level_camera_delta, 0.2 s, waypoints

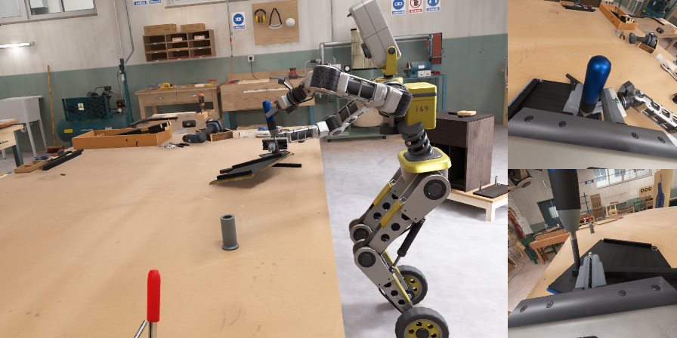R 41 422 1885, -22 0 -98, -98 0 22, 2. L 53 268 1863, -69 51 52, 60 -1 80, 34. Base. Camera 521, -2 26 97, 100 8 0

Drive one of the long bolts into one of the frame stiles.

R500500500501500500502 L510504474498507499466 B500500500
